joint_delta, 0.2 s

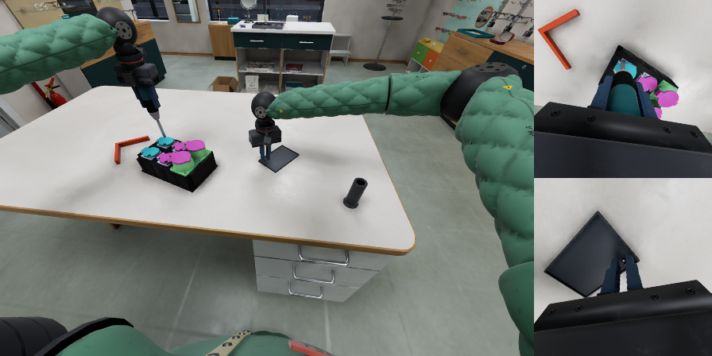R joints 96 18 -105 97 -87 76 -128, 741 89 25, 0 0 -100, -43 90 0, 11. L joints 100 68 -90 102 95 -98 34, 743 486 220, 0 0 -100, -1 -100 0, 36. Torso joints 526. Base. Camera 143 14 526, 69 8 -72, 12 -99 0

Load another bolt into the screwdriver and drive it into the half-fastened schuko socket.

R500499500499500500499500 L496500499499498504499494 B500500500
